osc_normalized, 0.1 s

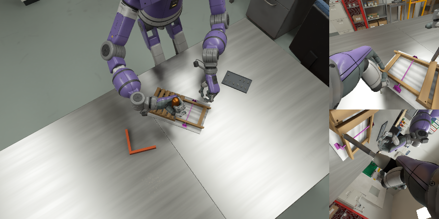R 564 -292 170, 96 26 -7, -26 96 -7, 0, tips 35 62 104, 20 36 70, 5 35 69, -9 32 64. L 501 -128 63, 0 -43 -90, -100 0 0, 3, tips 18 -34 107, 18 -60 108, 7 -43 74, -10 -40 66. Base. Camera 899 -590 1100, -39 22 -89, 55 84 -3

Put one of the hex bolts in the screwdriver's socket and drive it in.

[0.000, 0.000, -0.005, 0.000, 0.000, 0.000, 1.00, 0.000, 0.000, 0.000, 0.000, 0.000, 0.000, 0.009, 0.000, 0.000, 0.000, 0.000, 0.000, 0.000, 0.000, 0.000, 0.000, 0.000, 0.000, 0.94, 0.000, 0.000, 0.000, 0.000, 0.000, 0.000, 0.000, 0.000, 0.000, 0.000, 0.000, 0.000, 0.000, 0.000, 0.000]
